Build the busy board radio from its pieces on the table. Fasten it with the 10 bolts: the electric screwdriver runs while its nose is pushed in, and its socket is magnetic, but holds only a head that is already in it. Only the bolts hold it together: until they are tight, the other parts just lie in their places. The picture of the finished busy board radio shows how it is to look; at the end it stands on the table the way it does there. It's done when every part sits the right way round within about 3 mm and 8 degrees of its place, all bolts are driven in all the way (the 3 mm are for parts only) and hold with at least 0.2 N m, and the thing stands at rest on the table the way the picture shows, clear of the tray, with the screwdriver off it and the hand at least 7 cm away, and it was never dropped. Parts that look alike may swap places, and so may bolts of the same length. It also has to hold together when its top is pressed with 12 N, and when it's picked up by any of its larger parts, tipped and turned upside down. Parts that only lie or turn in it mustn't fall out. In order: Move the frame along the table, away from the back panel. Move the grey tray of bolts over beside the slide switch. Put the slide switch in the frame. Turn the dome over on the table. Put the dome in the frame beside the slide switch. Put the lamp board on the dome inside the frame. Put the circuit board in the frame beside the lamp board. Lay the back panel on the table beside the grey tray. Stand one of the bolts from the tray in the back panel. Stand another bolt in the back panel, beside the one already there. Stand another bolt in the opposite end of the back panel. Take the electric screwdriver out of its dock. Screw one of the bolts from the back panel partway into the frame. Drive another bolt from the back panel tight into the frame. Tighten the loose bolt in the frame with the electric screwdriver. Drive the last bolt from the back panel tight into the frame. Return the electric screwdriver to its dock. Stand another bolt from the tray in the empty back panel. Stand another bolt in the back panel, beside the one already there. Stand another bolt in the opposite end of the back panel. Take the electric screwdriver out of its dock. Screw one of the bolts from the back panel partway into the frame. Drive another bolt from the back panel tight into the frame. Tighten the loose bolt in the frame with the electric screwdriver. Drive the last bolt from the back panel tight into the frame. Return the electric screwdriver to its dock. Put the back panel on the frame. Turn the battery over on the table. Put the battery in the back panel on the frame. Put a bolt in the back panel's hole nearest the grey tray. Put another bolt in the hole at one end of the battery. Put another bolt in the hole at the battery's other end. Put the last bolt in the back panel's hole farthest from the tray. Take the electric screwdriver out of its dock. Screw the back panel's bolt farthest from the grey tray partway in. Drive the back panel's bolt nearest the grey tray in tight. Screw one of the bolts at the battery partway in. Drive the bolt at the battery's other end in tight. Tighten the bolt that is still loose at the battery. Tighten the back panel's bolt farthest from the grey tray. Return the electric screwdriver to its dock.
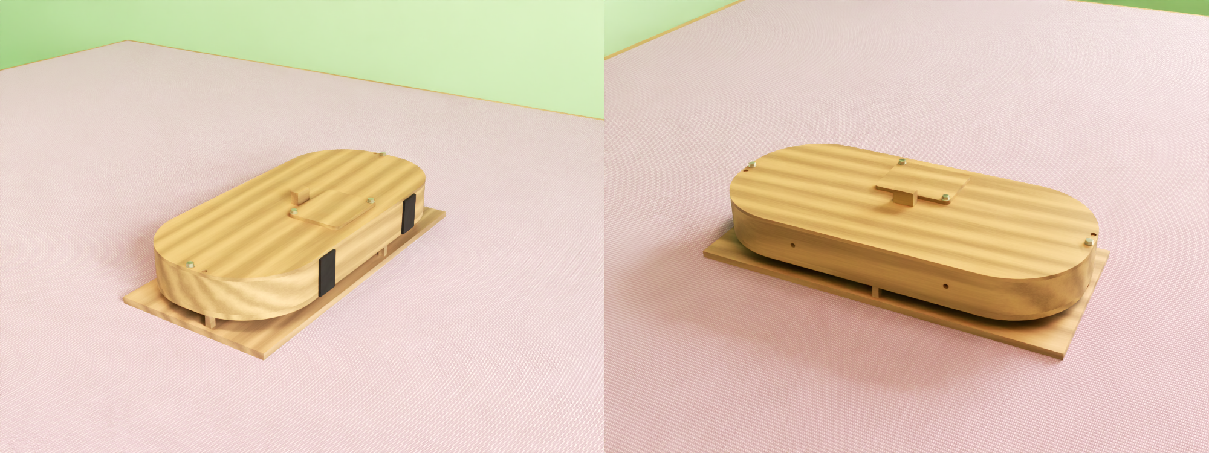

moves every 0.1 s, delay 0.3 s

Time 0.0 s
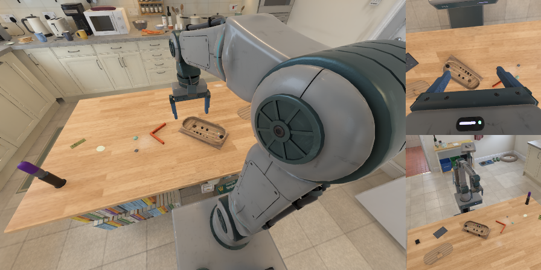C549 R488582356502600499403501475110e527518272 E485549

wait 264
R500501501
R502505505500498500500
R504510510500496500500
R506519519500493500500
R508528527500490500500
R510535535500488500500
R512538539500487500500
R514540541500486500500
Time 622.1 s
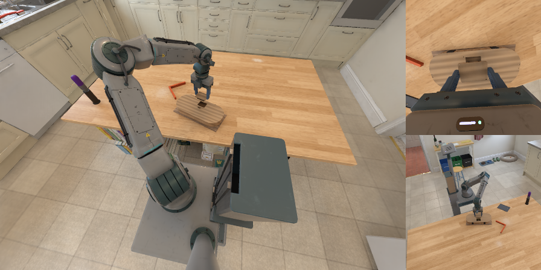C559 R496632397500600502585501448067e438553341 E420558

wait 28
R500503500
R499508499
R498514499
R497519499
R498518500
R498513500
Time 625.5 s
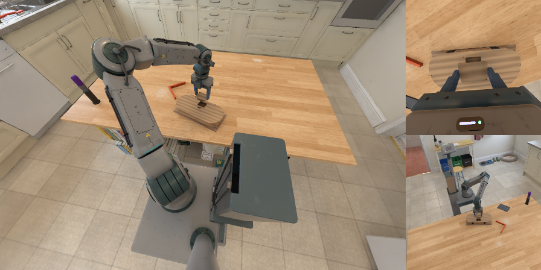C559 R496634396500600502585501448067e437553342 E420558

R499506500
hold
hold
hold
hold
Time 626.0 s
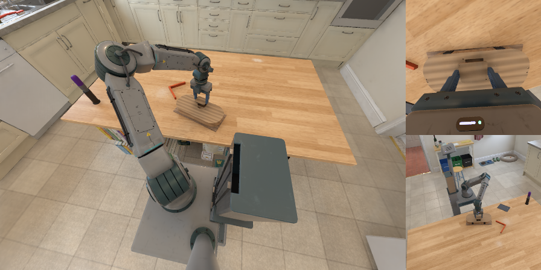C559 R495641396500600502585501448067e437556343 E420558

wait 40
R503501500498500501500
R505503500497500502500
R504505500495501503500
R501506500495500504500
R500506500495500503500
R500506500496500502500
R499505499497500501500
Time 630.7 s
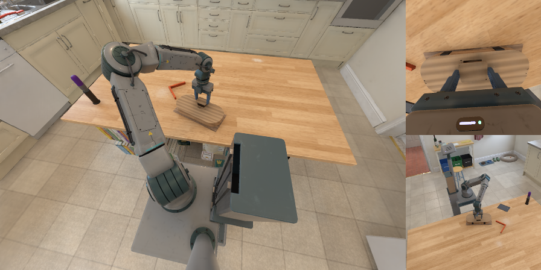C559 R496642396497600497585501447067e439558346 E420558

R499504500
R500502501
R501502501
R501502501501500500500
R501502501502500499500
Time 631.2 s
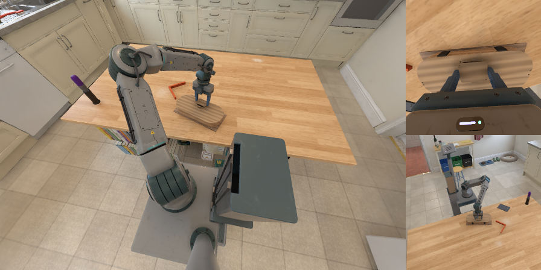C559 R496645397494600492585501448067e441561349 E420558

R500502500504500498500
R499504500506500497500
R499503500507500496500
R499503499506500496500
R500503499
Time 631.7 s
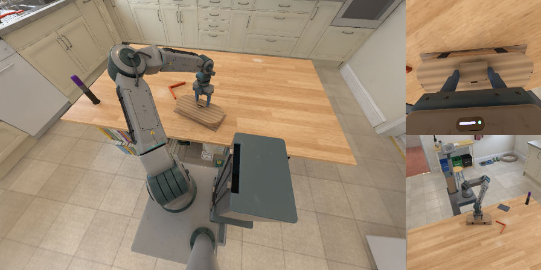C559 R496646397497600497585501448067e440560348 E420558

R500503500501500499500
R500502500
R500501500
hold
R500500500500500500514
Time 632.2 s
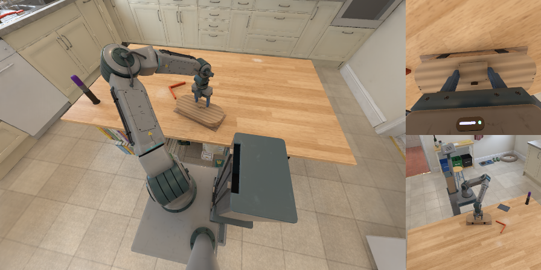C559 R496648397500600503585501448067e437559346 E420558

R500500500500500500511
hold
hold
hold
hold
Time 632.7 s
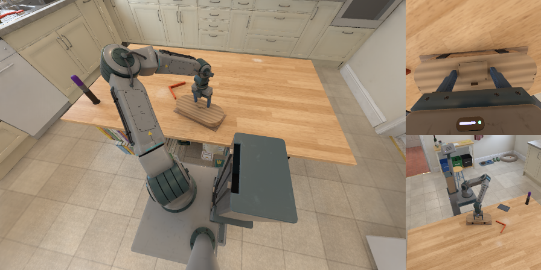C559 R496648397500600503585501448078e437559346 E420558

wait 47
R500499500
R500494499
R498488497500498500500
R492484492500491500500
R484482486500483500500
R476483480500476500500
R472485476500472500532
R471488475499469500500
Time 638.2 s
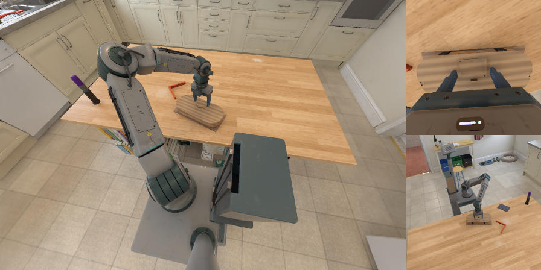C559 R494643394500600503589501455078e436554341 E420558

R471489475499469500500
R471490476499470500500
R472492477499472500500
R476494481499476500500e497484473
R481495485500481500500
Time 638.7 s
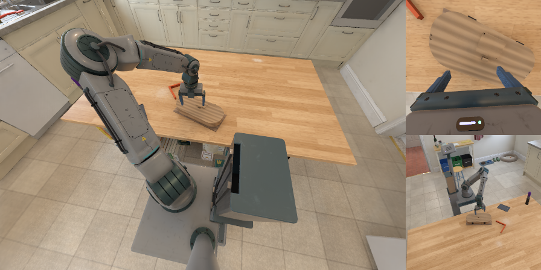C559 R482636381499600502600501505110e432540323 E420558

R488496489500487500500
R493498493499492500500
R497499497
hold
hold
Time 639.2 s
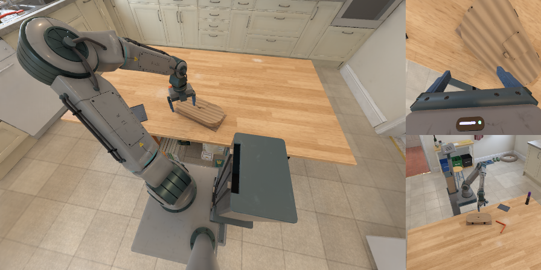C559 R475634374499600502593500538110e432534314 E420558

R500500500
hold
hold
hold
hold
hold
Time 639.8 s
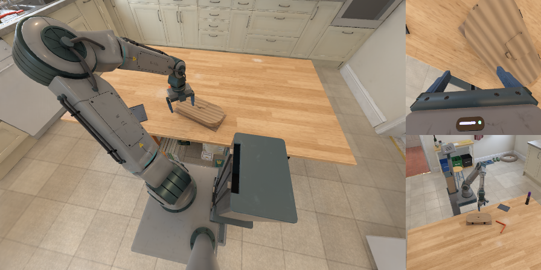C559 R474633373499600501591501540110e432534313 E420558

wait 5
B501500500
B508500500
B519500500
B531500500
B542500500
B552500500
B560500500
B565500500
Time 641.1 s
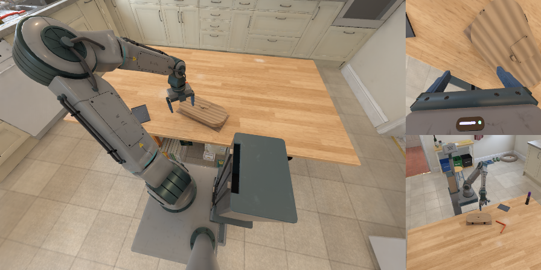C559 R474633373499600501591501541110e432534313 E420558

B569500500
B570500500
B569500500
B565500500
B559500500
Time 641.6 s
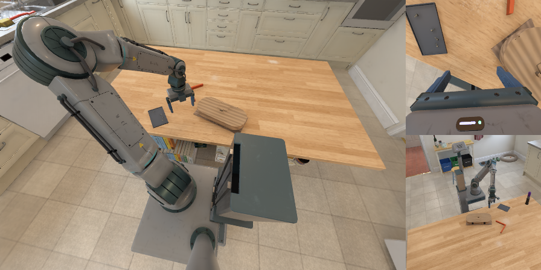C559 R474633373499600501591501541110e428534314 E420558

B552500500
B543500500
B532500499
B519500499
B508500500
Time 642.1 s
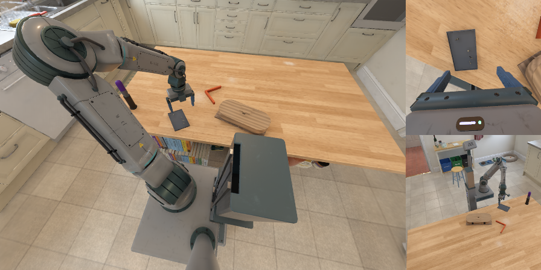C559 R474633373499600501591501540110e430534313 E420558

hold
hold
hold
hold
hold
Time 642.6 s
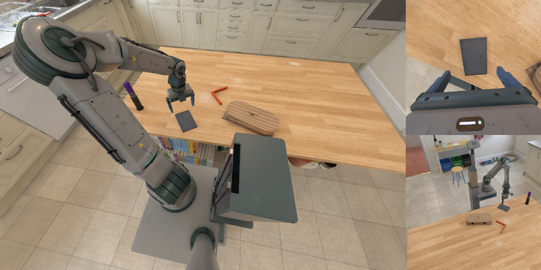C559 R474633373499600501591501540110e432534313 E420558

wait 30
R500501500
R500505500
R500510501
R500519501
R501525502
R501526501
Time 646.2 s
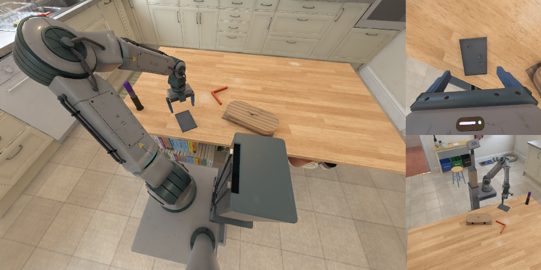C559 R474635373499600501591501540110e432535314 E420558

R501523501
R501517500
R501511500
R500505500
hold
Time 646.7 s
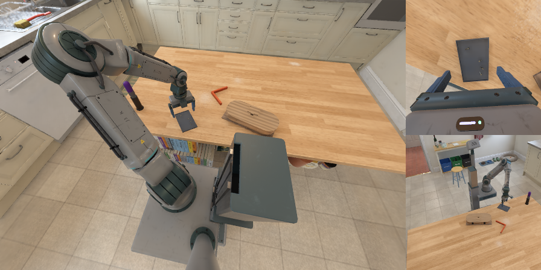C559 R474646374499600500591501541110e431539321 E420558

hold
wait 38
R500500500501500500460
R499500500502497501460
R499499500504493502460
R499499502507487504500
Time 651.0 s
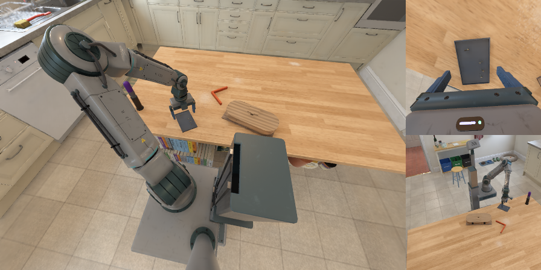C559 R474648374499600501591501540110e431540322 E420558

R497500503510481507500
R497500504511476509460
R497500504512474511460
R496500505512473512460
R495500505511472514477
